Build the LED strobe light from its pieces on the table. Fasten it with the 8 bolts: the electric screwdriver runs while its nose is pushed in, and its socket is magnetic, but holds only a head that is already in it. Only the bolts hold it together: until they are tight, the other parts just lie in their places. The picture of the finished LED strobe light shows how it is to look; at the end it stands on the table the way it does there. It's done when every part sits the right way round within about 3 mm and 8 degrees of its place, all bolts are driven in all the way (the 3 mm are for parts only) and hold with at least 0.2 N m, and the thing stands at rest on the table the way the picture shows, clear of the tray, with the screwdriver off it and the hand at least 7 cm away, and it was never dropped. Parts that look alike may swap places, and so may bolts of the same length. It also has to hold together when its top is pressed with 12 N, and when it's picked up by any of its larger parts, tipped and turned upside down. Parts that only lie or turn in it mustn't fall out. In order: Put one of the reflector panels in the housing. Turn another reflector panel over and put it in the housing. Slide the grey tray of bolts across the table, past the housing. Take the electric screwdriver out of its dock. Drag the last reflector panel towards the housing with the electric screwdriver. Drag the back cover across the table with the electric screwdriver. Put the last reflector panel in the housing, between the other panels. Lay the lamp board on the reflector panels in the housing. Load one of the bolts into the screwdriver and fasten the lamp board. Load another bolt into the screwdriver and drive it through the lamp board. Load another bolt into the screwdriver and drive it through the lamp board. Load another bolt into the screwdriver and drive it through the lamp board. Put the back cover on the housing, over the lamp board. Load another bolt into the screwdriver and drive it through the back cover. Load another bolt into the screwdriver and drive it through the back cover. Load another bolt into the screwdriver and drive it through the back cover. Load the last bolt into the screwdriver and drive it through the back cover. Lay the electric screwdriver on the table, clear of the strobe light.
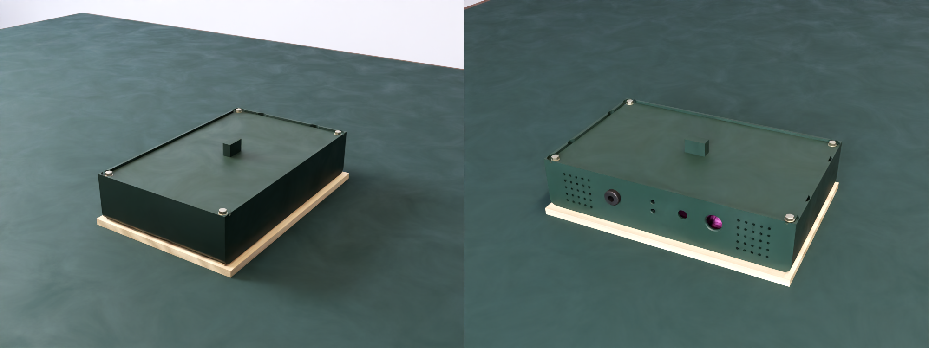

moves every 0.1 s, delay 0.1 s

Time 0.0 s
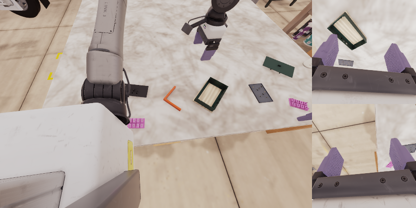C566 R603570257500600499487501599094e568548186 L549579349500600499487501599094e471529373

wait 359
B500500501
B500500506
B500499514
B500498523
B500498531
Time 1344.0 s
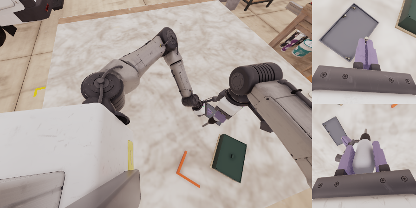C566 R566598280513597482418500443034e559541209 L585659306580557479476497403002e510584368

R501509503 L491498498497520493500
L494499499498513496500
R501499500 L497499498498509497500
L498499498498508497500
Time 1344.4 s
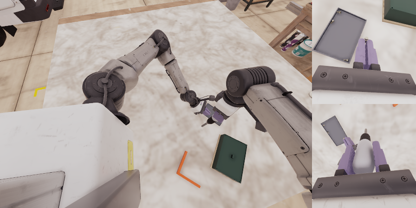C565 R566602281513597482418500443034e560543210 L582659304576548456451497413002e500589372

R500500500 L497499498498508498500
L496499498499509498500
L497499497498509497500
R500499500 L497500498498508497500
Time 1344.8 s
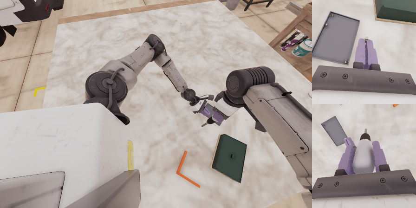C566 R566602281513597482418500443034e560543210 L581658304571544445441497420002e494595372

L496500499498508498500
L496498500498508498500
L497498501498509497500
L497498499497509497500
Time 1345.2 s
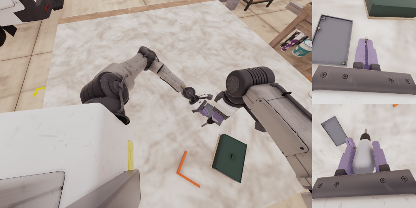C566 R566602281513597482418500443034e560543210 L579658303565540435431496428002e483610370

L496498498497509498500
L496498498497509498500
L494498497496514497500
L490498496493523495500
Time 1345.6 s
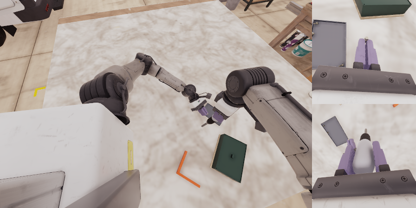C566 R566602281513597482418500443034e560543210 L577657303557535426421496438002e480616367

L486497493490529494500
L486496491489530495500
L489497482491525496500
L494500469494518497500
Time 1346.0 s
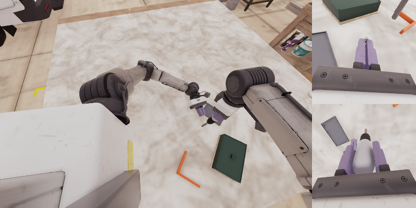C566 R566602281513597482418500443034e560543210 L572656300527520406404497472002e484624361

L498502461497510498500
L500503465499504499500
L501502477500501500500
L501501489
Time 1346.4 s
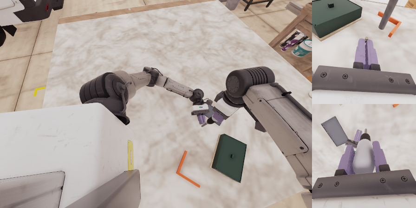C566 R566602281513597482418500443034e560543210 L570657286510514402401500489002e490629354

R500499501
hold
L500500500
hold
hold
L500500500
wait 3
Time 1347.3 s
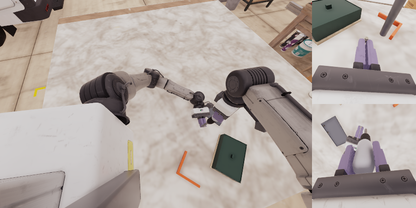C566 R566602281513597482418500443034e560543210 L571657283510514402401499490002e491630353

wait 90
R504500500
R509500500
R513501501
R514503501
R510504501
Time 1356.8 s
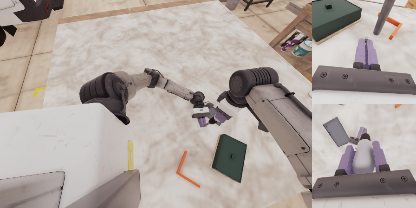C566 R569603281513597482418500443034e560545210 L571657283510514402401499490002e491630353

R504504501e499501501
R501503501
R500503500
R500502500
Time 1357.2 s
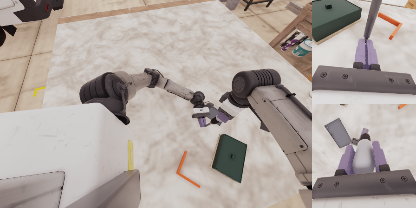C566 R572604281513597482418500443034e560545211 L571657283510514402401499490002e491630353

R500502500
R500502500500493501500
R500501501500482500500
R500501501500475500500e502499495
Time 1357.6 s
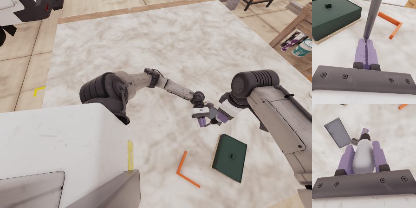C566 R572605282513598482420500440034e560546210 L571657283510515402401499490002e491630353

R501501501500473500500
R501501500500473500500 L500498500
R501502500500473500500
R501502501500473500500e503500493
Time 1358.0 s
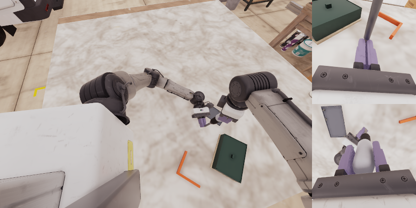C566 R572605282519598489449500414034e561546208 L571657283510515402401499490001e491630353

R501502501500474500500
R500501501500474500500
R500501501500473500500
R500502501500473500500
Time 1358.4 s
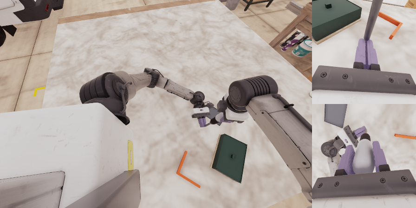C566 R573605283521598497485500401034e563546204 L571657283510515402401499490001e491630353

R501502500500473500500e504502491
R501502500500473500500
R501502501500474500500
R500502501500482500500
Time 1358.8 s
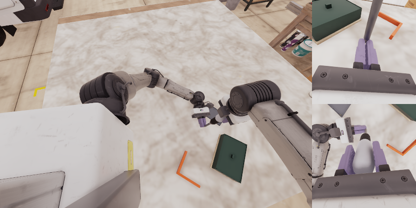C566 R573605283520598506526500403034e564547200 L571657283510515402401499490002e491630353

R500501500500492500500
R500502500
hold
hold
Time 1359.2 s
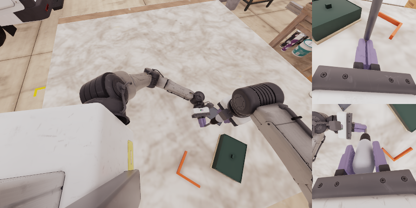C566 R573605284519598509542501409034e565549199 L571657283510515402401499490001e491630353

hold
hold
hold
hold
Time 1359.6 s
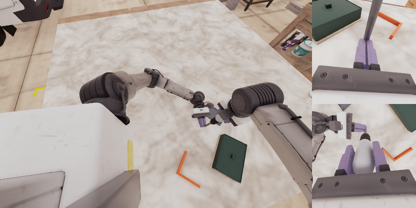C566 R573605284519598509542501409034e565549199 L571657283510515402401499490001e491630353

hold
hold
hold
hold
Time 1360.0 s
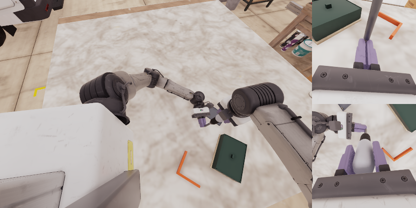C566 R573605284519598509542501409034e565549199 L571657283510515402401499490001e491630353

hold
hold
hold
hold
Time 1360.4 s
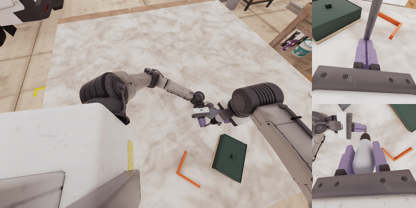C566 R573605284519598509542501409034e565549199 L571657283510515402401499490001e491630353

hold
hold
hold
hold
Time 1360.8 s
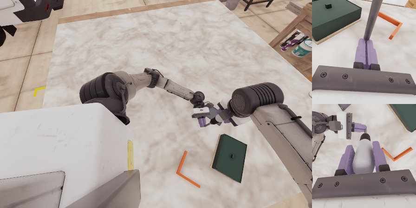C566 R573605284519598509542501409034e565549199 L571657283510515402401499490001e491630353

hold
hold
hold
hold
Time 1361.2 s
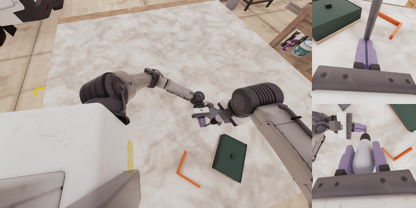C566 R573605284519598509542501409034e565549199 L571657283510515402401499490001e491630353

hold
hold
hold
hold
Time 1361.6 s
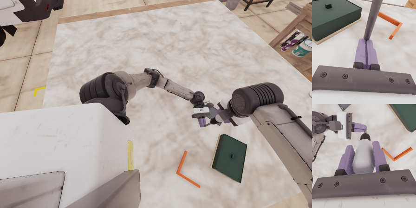C566 R573605284519598509542501409034e565549199 L571657283510515402401499490001e491630353

hold
hold
hold
hold
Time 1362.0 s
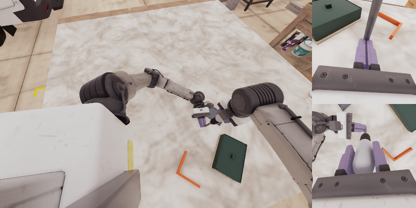C566 R573605284519598509542501409034e565549199 L571657283510515402401499490001e491630353

hold
hold
hold
hold
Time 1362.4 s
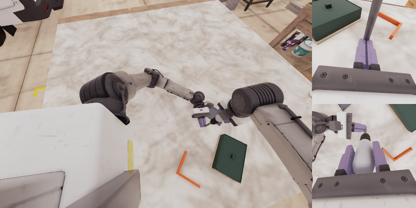C566 R573605284519598509542501409034e565549199 L571657283510515402401499490001e491630353

hold
hold
hold
hold
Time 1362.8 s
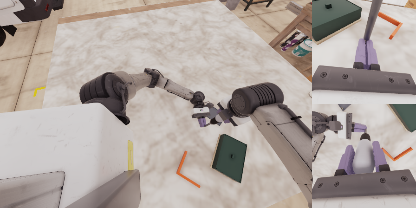C566 R573605284519598509542501409034e565549199 L571657283510515402401499490001e491630353

hold
hold
hold
hold
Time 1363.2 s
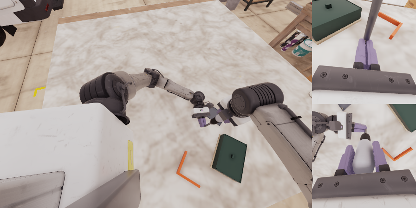C566 R573605284519598509542501409034e565549199 L571657283510515402401499490001e491630353

hold
hold
hold
hold
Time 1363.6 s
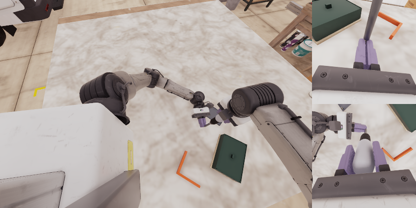C566 R573606284519598509542501409034e565549199 L571657283510515402401499490001e491630353

hold
hold
hold
hold
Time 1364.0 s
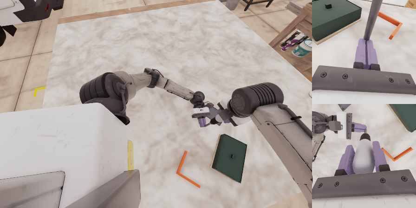C566 R573606284519598509542501409034e565549199 L571657283510515402401499490001e491630353

hold
hold
hold
hold
R500501500500505500500
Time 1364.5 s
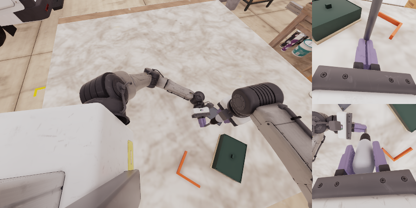C566 R573606284519598509542501409034e565549199 L571657283510515402401499490001e491630353

R500501500500516500500
R500502499500524500500e496495509
R500502499500527500500
R501501499500528500500
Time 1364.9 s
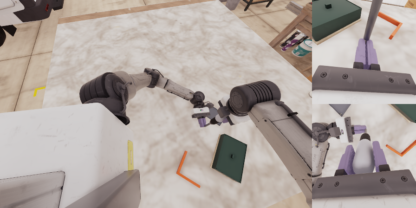C566 R573606283521598504519500402034e564547201 L571657283510515402401499490002e491630353

R501501499500528500500
R500501499500528500500
R500501499500528500500e496497510
R500501499500527500500
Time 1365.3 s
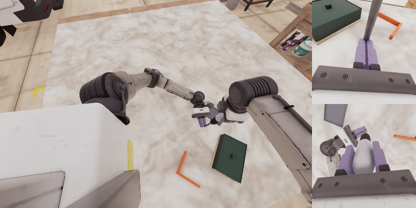C566 R573605282521598496478500402034e563547204 L571657283510514402401499490002e491630353

R500500499500527500500
R500500500500527500500
R500500500500527500500e496499509
R499500500500526499500
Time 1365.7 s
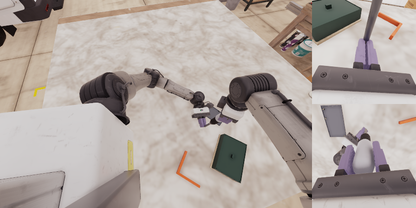C566 R572606282517598486438500422034e561546209 L571657283510514402401499490002e491630353

R499500499500526500500
R500500500500522500500
R500501500500511500500
R500501500500503500500
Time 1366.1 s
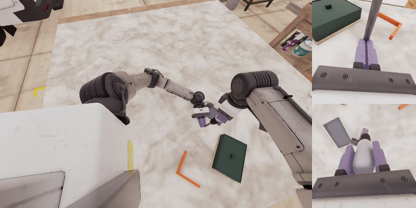C566 R572606282512598482418500443034e560547210 L571657283510514402401499490002e491630353

hold
R501500500
hold
hold
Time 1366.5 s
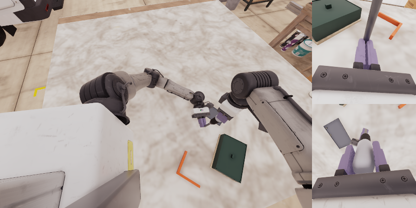C566 R572606282512598482417500444034e560547211 L571657283510514402401499490002e491630353

hold
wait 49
R500500500500499500500
R500500500500491500500
R501501500500481500500e501497496
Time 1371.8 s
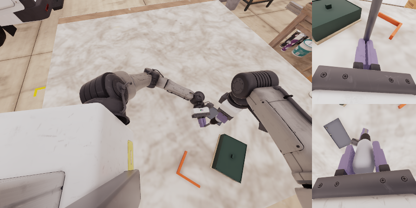C566 R572606282513598482419500442034e560547210 L571657283510514402401499490002e491630353

R501501501500475500500
R501500501500473500500
R501500501500473499500
R501500500500473500500
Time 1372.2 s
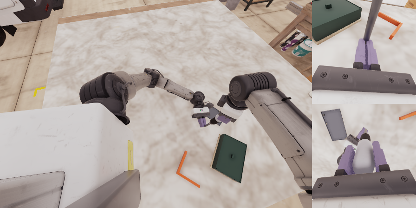C566 R572606282517598487441500419034e561546209 L571657283510514402401499490002e491630353

R501501501500473500500e503499492
R500501501500474500500
R500500501500474500500
R500501501500473500500
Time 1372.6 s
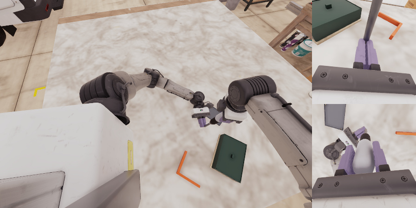C566 R573606282521598495477500403034e563547205 L571657283510514402401499490002e491630353

R500501501500473500500
R500501501500474500500e503502492
R500501501500474500500
R500501501500474500500
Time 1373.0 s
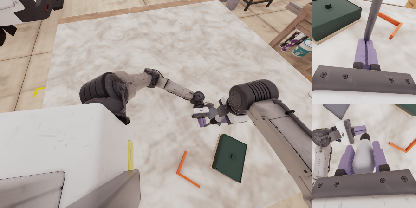C566 R573606283520598505521500402034e564548201 L571657283510515402401499490002e491630353

R501500500500482500500
hold
hold
hold
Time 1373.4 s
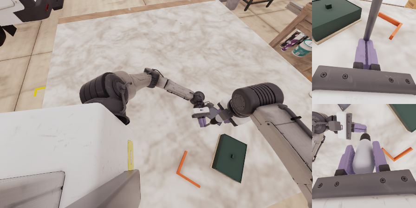C566 R573606283519598509542501409034e565549199 L571657283510514402401499490002e491630353

hold
hold
R500501500
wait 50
L500499500500500500514
L500499500500500500507
hold
hold
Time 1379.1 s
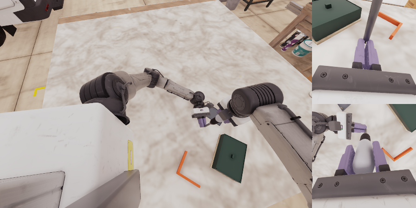C566 R573606283519598509541500409034e565549199 L570657283510515402401499490013e491630353

L501500501
hold
R501498500
R501495500
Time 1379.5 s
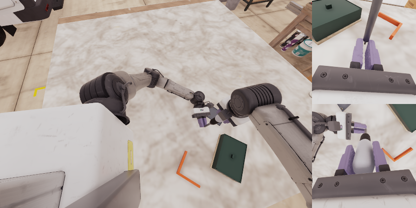C566 R573606283519598509541500409034e565549199 L571656283510515402401500490009e491630353

R500491500
R499487501
R499488501
R499491501
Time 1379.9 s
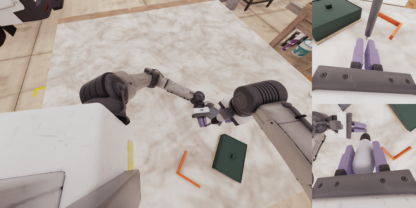C566 R573603284519598509541500409034e565548199 L571657283510514402401499490008e491630353

R500495500
hold
hold
hold
hold
